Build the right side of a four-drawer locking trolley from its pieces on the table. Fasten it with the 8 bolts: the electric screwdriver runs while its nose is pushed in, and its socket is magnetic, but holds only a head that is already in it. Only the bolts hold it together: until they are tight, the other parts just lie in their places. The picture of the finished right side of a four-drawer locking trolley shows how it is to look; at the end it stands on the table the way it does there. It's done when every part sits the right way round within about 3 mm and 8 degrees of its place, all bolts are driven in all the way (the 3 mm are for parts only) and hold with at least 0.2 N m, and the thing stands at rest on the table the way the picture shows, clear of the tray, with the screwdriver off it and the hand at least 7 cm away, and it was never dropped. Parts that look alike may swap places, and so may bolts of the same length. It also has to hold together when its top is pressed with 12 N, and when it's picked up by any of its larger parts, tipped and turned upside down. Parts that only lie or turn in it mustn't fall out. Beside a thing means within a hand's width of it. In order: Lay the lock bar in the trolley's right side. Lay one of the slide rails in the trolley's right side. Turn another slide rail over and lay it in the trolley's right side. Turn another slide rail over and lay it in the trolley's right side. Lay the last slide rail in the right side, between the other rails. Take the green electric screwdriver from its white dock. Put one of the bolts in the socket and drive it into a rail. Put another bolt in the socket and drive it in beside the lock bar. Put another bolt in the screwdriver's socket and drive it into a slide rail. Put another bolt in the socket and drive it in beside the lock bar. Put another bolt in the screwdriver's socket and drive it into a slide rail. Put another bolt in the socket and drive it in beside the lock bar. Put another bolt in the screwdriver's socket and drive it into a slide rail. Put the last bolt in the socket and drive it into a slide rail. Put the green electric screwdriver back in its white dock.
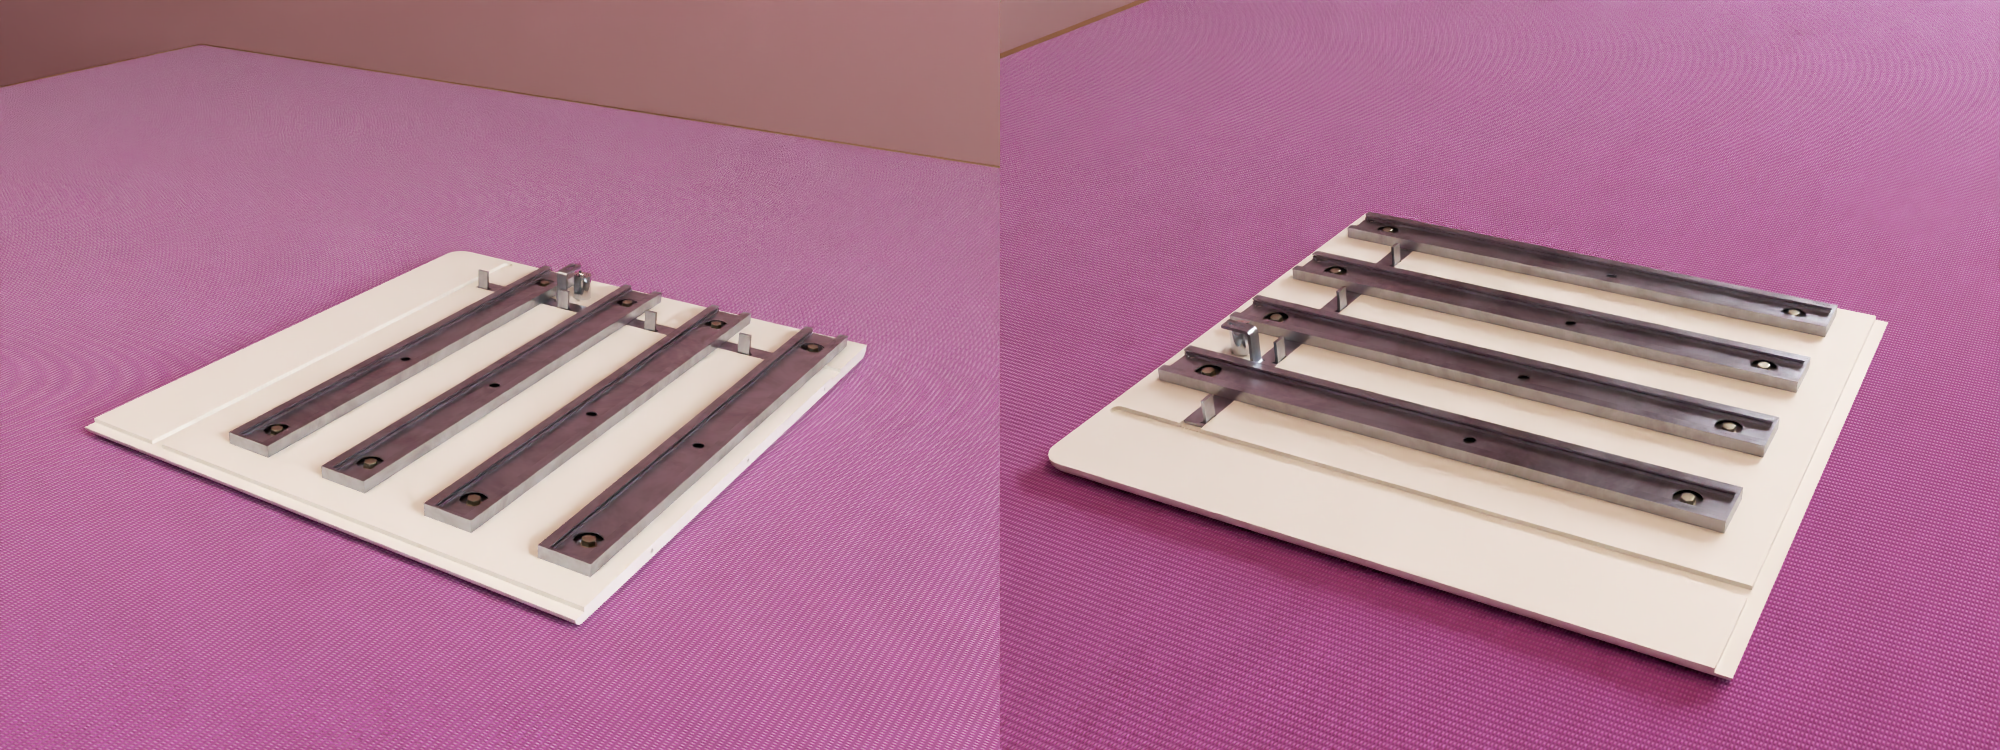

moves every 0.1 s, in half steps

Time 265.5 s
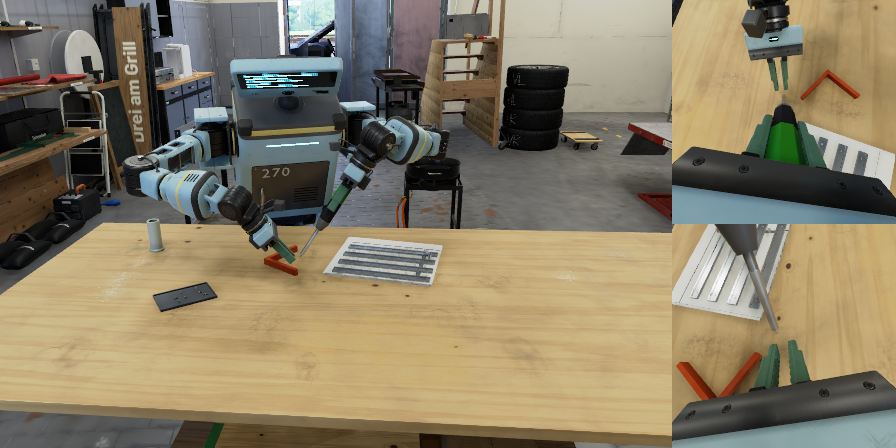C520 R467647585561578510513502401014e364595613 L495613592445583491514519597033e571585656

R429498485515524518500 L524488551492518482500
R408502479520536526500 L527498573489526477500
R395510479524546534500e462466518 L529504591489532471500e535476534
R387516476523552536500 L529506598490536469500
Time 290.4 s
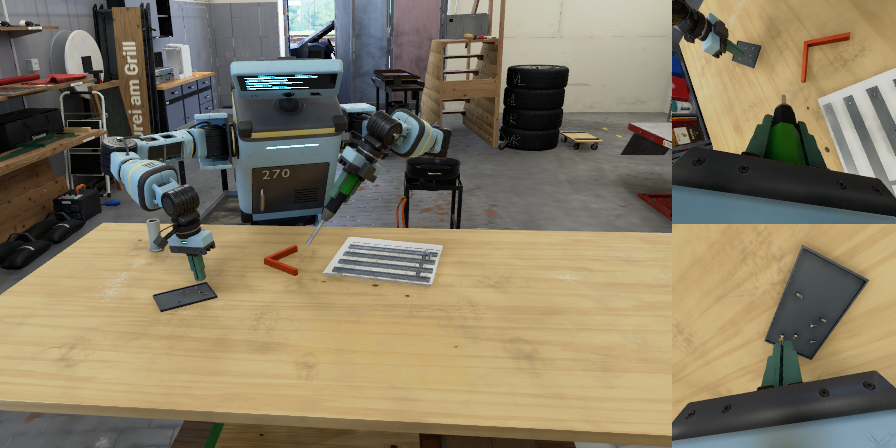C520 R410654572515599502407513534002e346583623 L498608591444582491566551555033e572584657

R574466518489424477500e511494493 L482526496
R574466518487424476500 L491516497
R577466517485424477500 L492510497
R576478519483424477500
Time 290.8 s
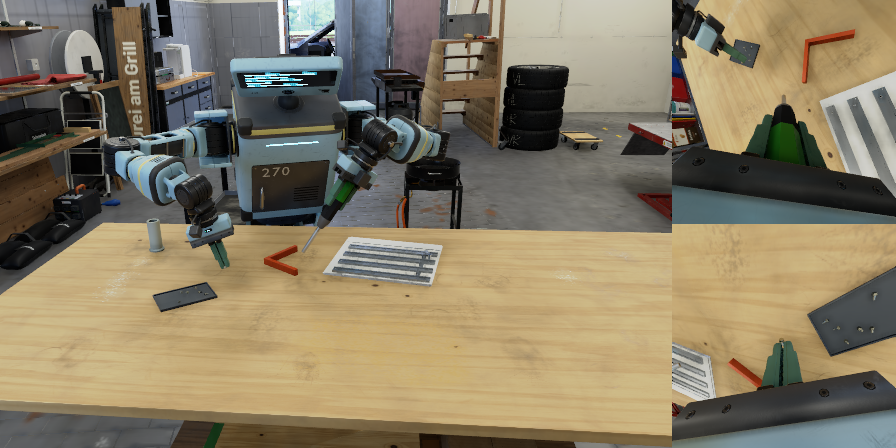C520 R425648575528596504405528484002e349583621 L496612591444582491566551555033e571586656

R579480518477426475500
R579492518475428474500
R581502518473428475500e526516482
R582508519471430475500 Le501504498
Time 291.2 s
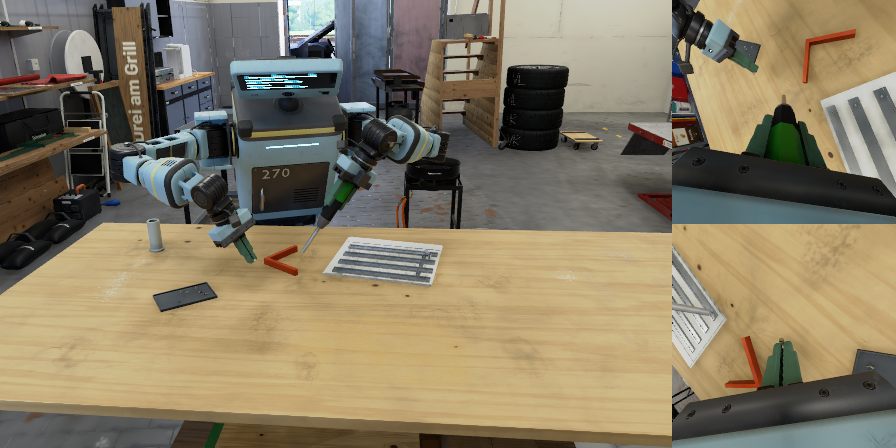C520 R444646580543590507441535427002e354586617 L495613590444582491566551555033e570586656

R582506519467430473500 L499498502
R581502517463432472500 L500492500499502502500
R578514520463434474500
R572510518462442476500 L500498500
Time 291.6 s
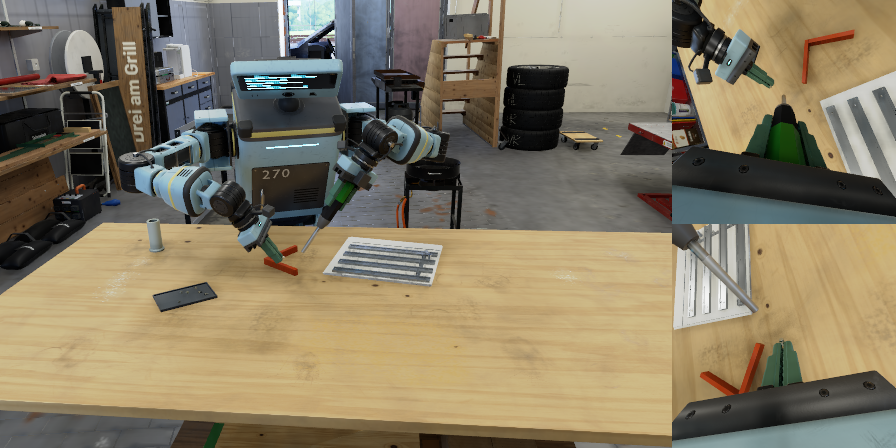C520 R462647584556582510491518402002e361593614 L495612590444582491566551555033e570587656

R563508514466450477500
R547504511475462482500
R528504506484476490500
R514502503491490495500
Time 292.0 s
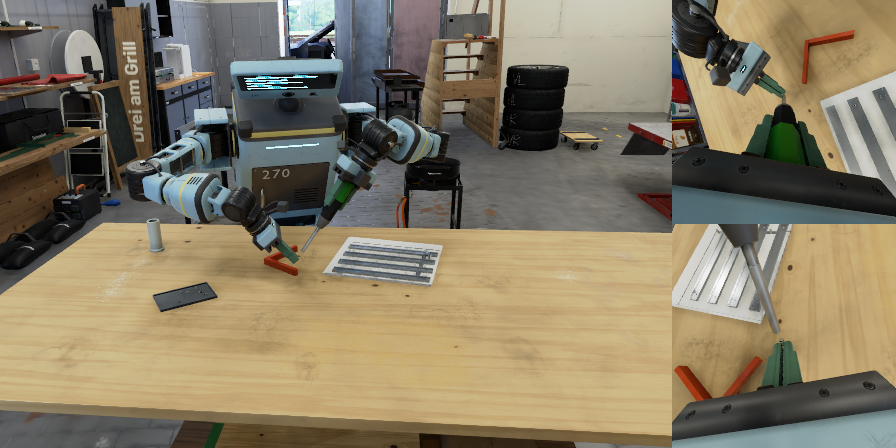C520 R471648586563577511516501401002e366598612 L495612590444582491566551555033e570586656

hold
R499500502500500500500
hold
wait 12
L500498500
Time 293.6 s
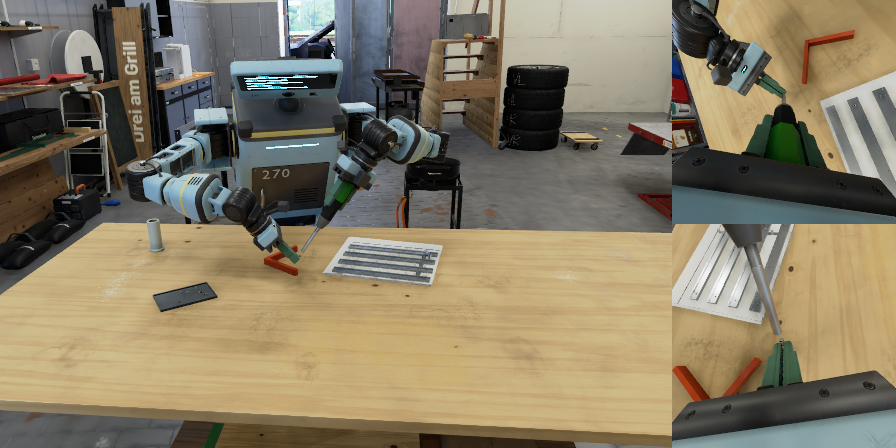C520 R471648586563577511516500401002e366598612 L495612591444582491566551555033e570586656

L498504499
L496510501
R498498499 L494510500
L494508500
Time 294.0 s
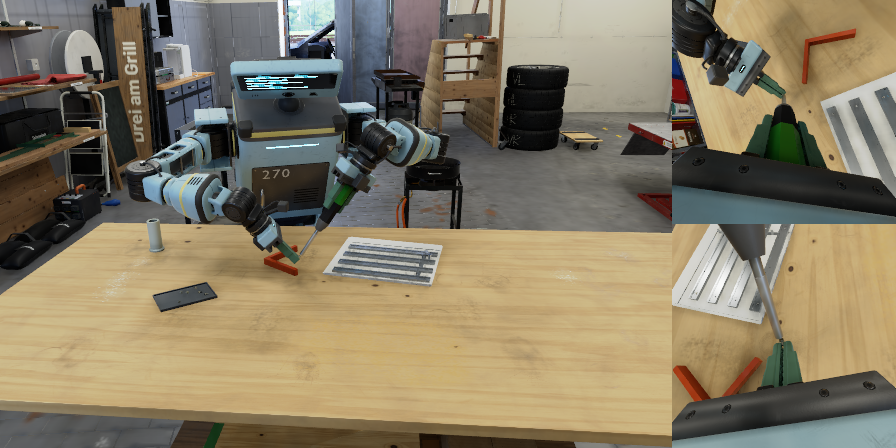C520 R471648586563577511516500401002e366598612 L495614590444582491566551555033e570587656

R500498500 L494506500
L496506501502494501500
L496504499518472504500
L498502499536450507500e500490500
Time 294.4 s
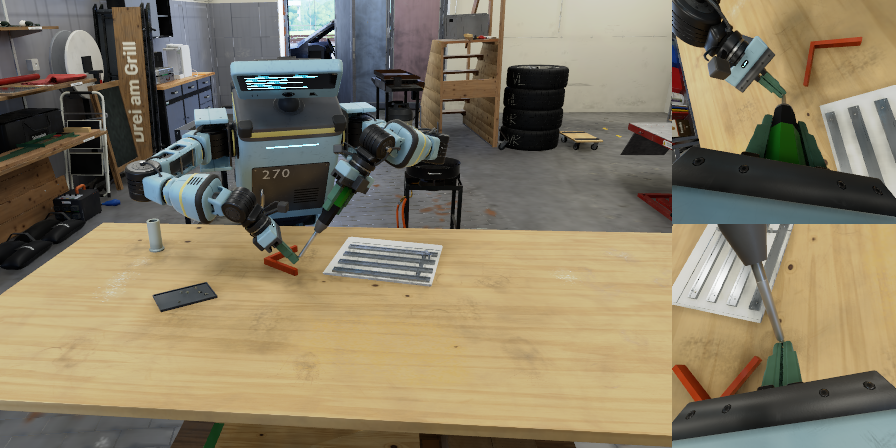C520 R470649586562578511516501401001e366598612 L494615590443582491557547568033e570588656

L498500499544438507500
L498500499544434507500
L498502499544434507500
L499502497544436507500e500486500
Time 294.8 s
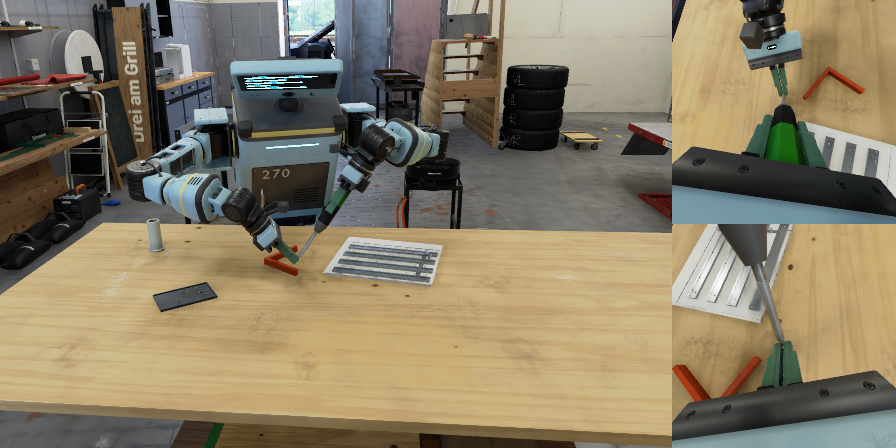C520 R471649586562578511516501401002e366598612 L494615590443582491513520597033e570585656

L498502499544436507500
L498500499540442506500
L497500501514478503500
L500500500490514498500
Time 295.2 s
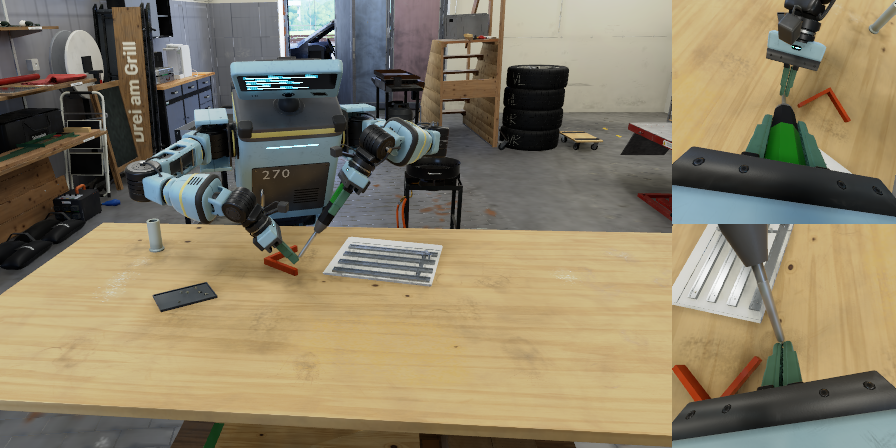C520 R471649586562578511516501401002e366598612 L494615590443582491486502599033e570583656

L502498501486520497500
L502498501
hold
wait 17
L496498499
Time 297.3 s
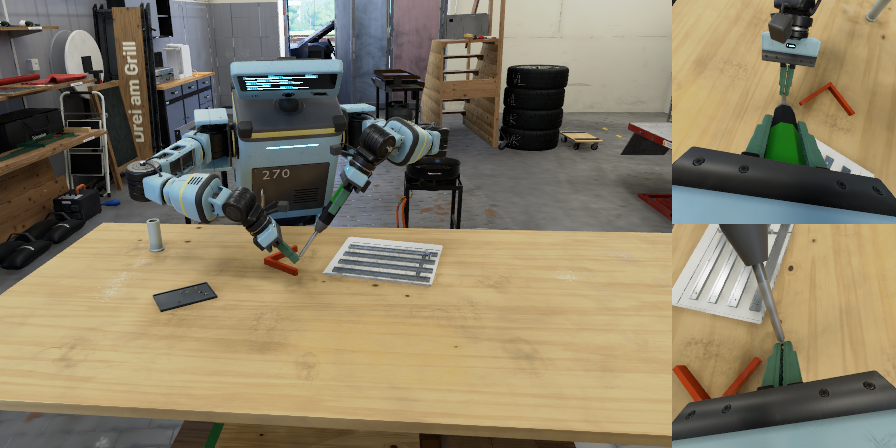C520 R471648586563577511516500401002e366598612 L494615590443582491493506600033e571584656

L494496498
L494496498492512499500
L496498501474538497500e498504499
L497498501459558496500
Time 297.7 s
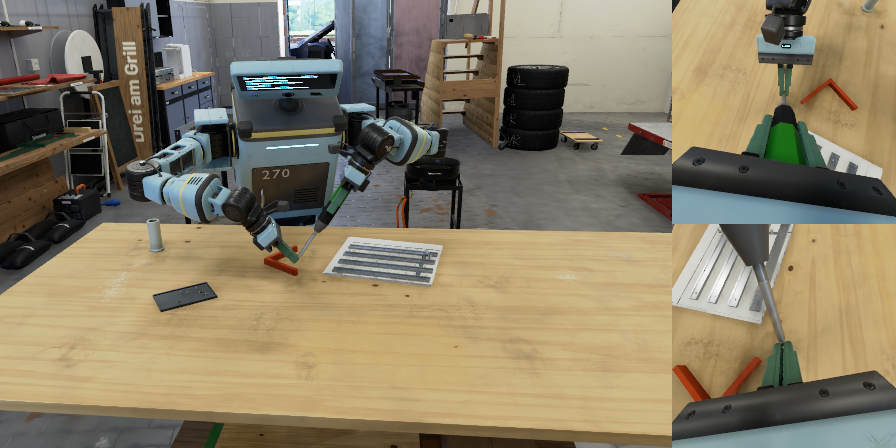C520 R471648586563577511516500401002e366598612 L493614590444582491506514599033e570584655

L499500502455564494500
L499502502455566494500
L500500500455566494500e501510498
Re501502498 L502500501456564493500
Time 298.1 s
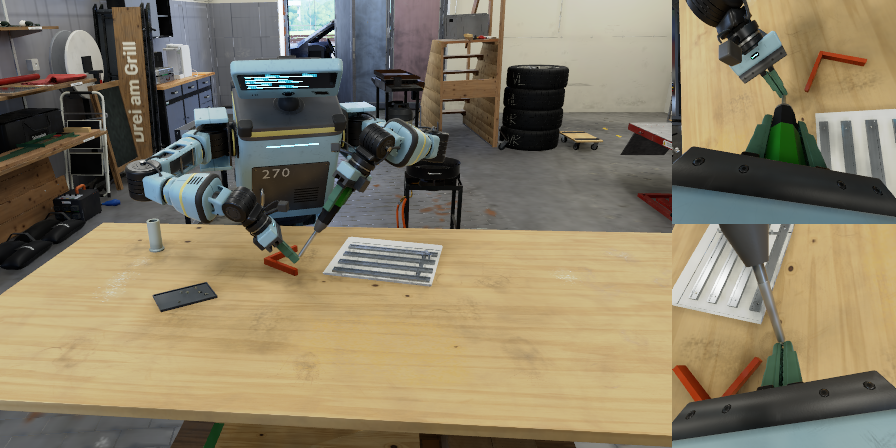C520 R471648586563577511516500401002e366598612 L494614590443582491546540579033e570587655

L501498503456564493500
L500494500468544495500
L499502502498504499500
L500496500514480503500
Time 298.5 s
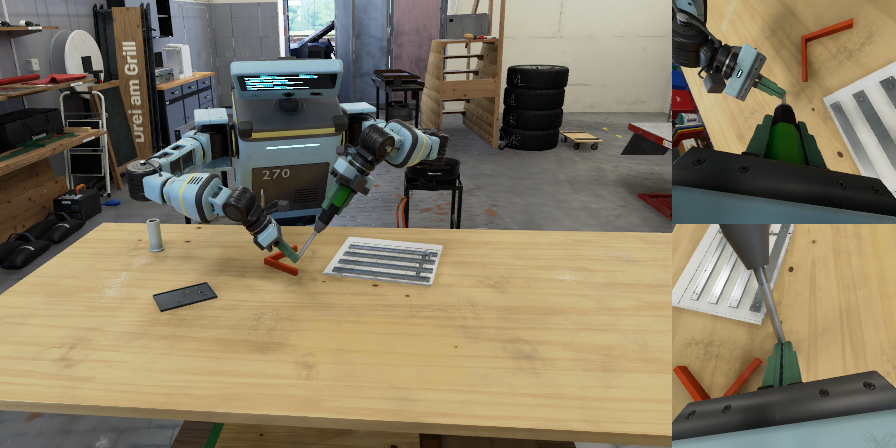C520 R471648586563577511516500401001e366598612 L494615590444582491570553548033e570588655

L502494501
L504494501
hold
L502494501
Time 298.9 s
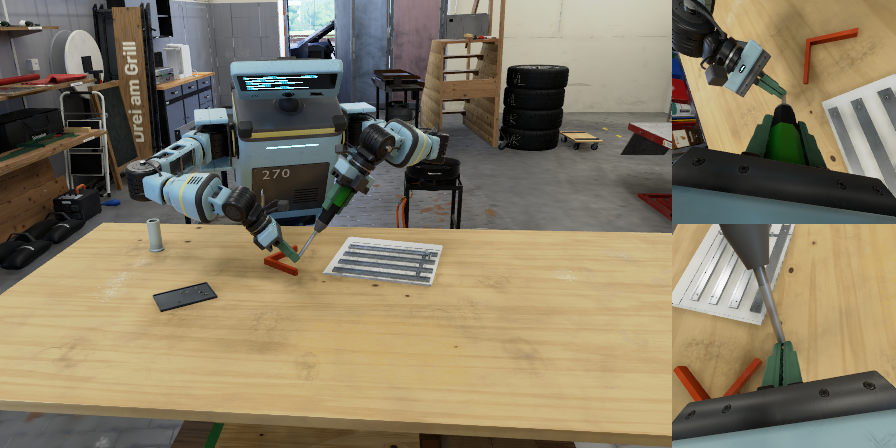C520 R471648586563577511516500401002e366598612 L494614590443582491566552555033e570587655

hold
hold
hold
L500498500
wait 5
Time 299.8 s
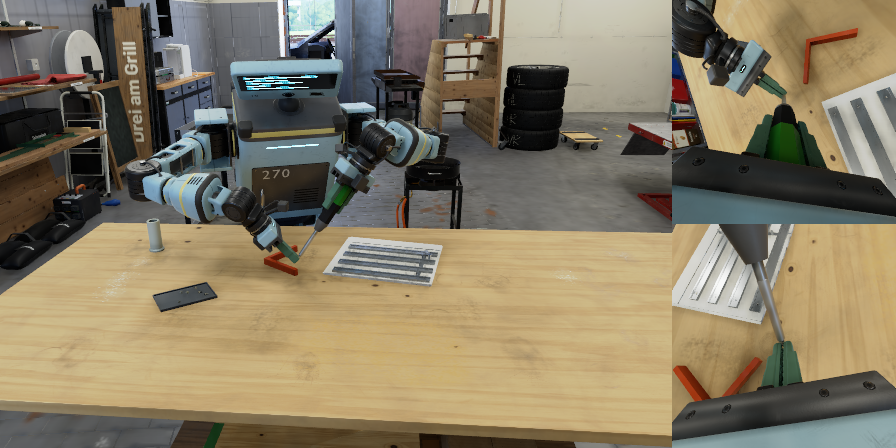C520 R471648586563577511516500401002e366598612 L494614590443582491566552555033e570587655

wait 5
L500500500
L496506499
L496508501
L500506500
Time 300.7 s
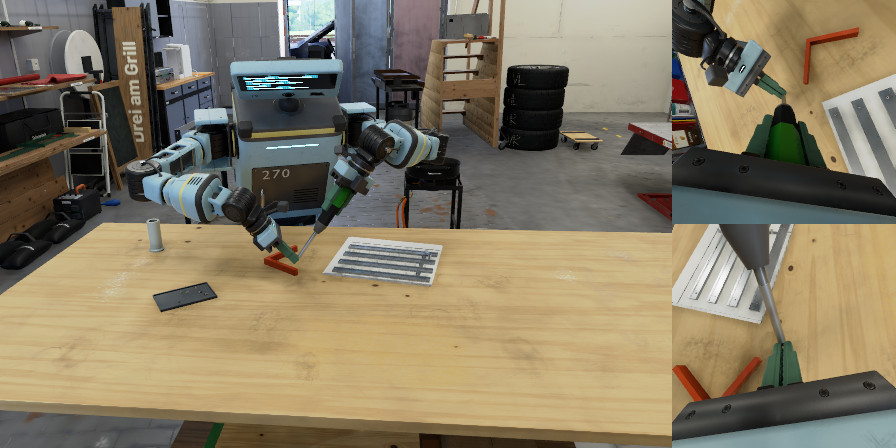C520 R471649586563577511516500401002e366598612 L493615590443582491566552555033e570588655

L502502501510484502500
L502502501528458504500
L500500500540442506500
L498498499545436506500
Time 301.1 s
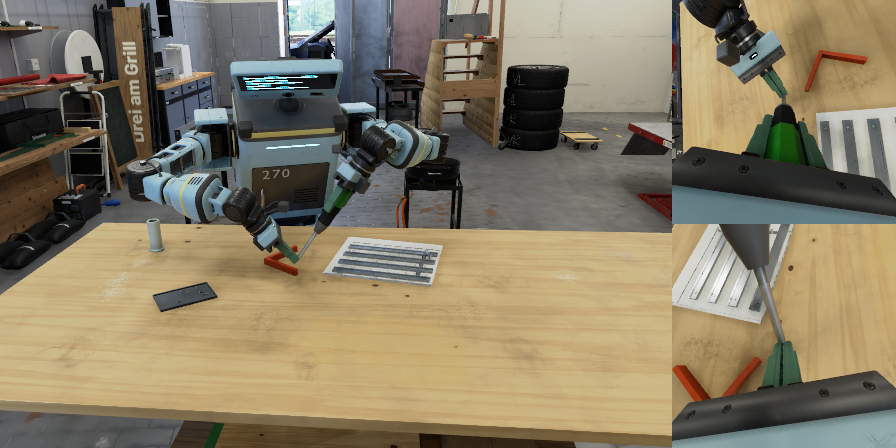C520 R471649586563577511516500401001e366598612 L494615590443581491542538582033e570587656

L496498499545436506500e498480499
L496498499545436506500
L498500499544436507500
L498502499544436507500
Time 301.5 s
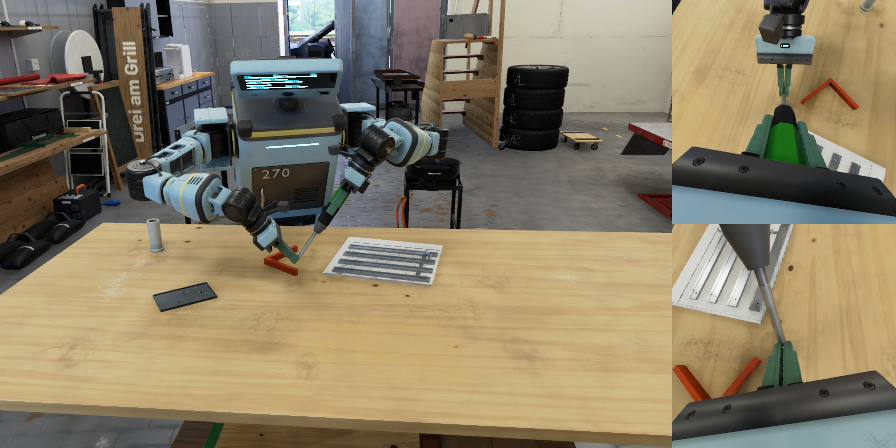C520 R471649586563577511516500401002e366598612 L493615590443582491495507600033e570584656

L498500499528458506500
L500498500500500500500
L500498500486520497500
L502498501490514498500
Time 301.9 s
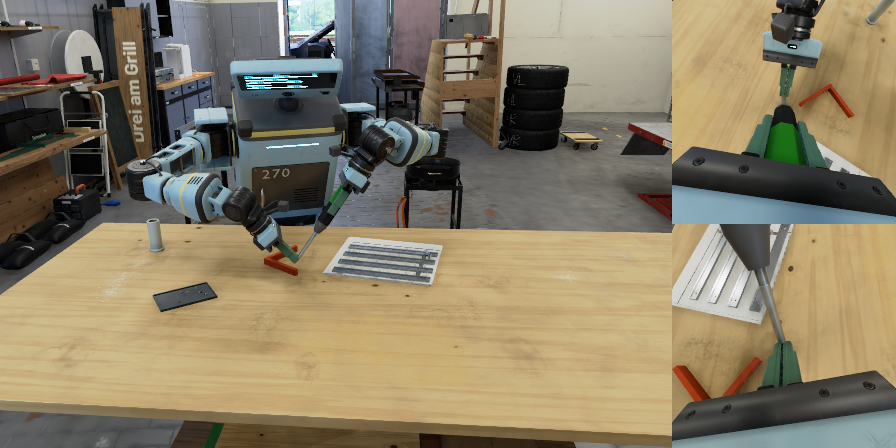C520 R471648586563577511516500401001e366598612 L493615589443582491492505600033e570584656

hold
L502496501
hold
hold
L500498500
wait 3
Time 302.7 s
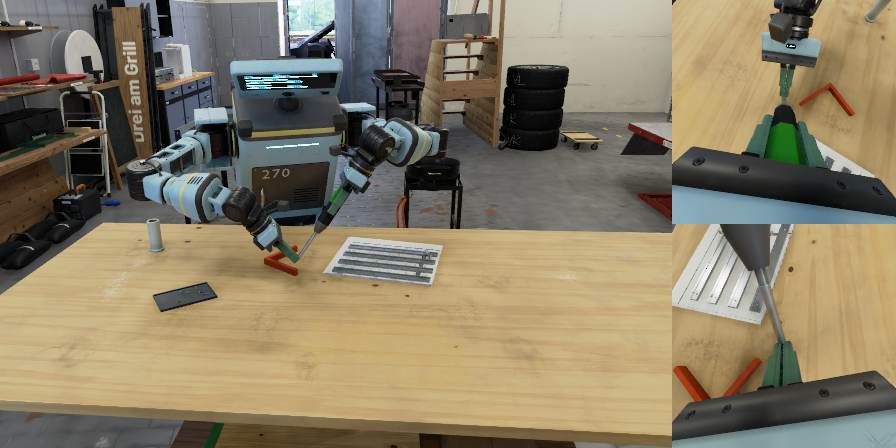C520 R471648586563577511516500401001e366598612 L494615590443582491493506600033e570584656

hold
hold
hold
hold
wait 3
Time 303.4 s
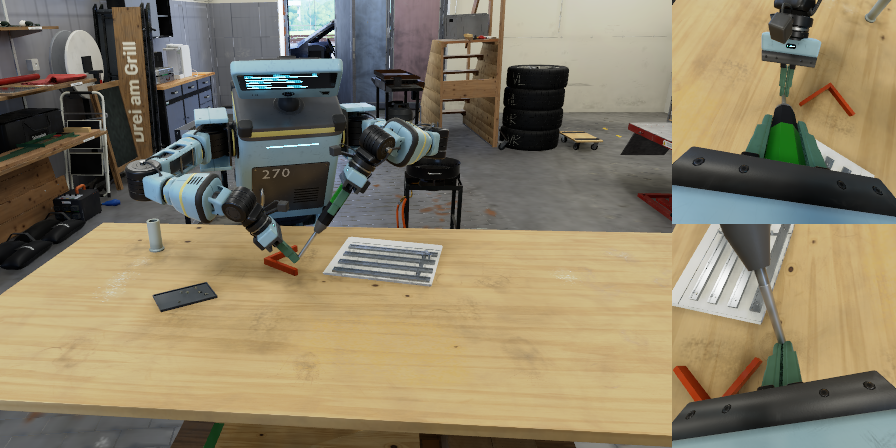C520 R471648586563577511516500401001e366598612 L494615590443582491493506600033e570584656

hold
hold
L502496501
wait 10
L500496500
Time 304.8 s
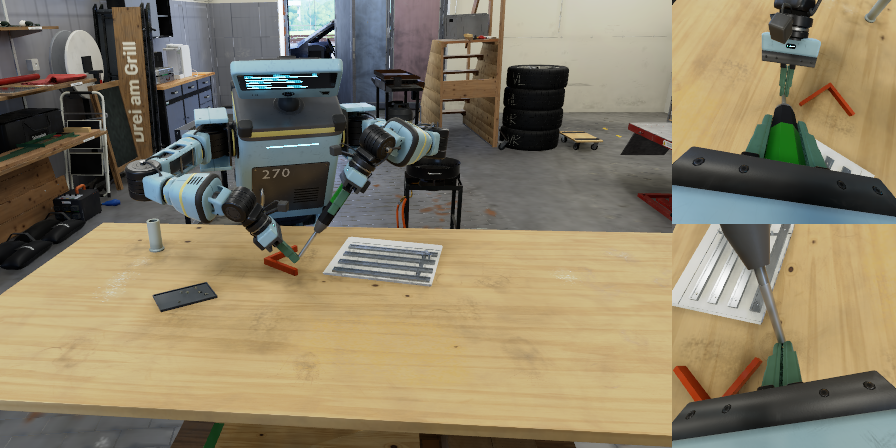C520 R471648586563577511516500401001e366598612 L494615590443582491493506600033e570584656

hold
hold
hold
hold
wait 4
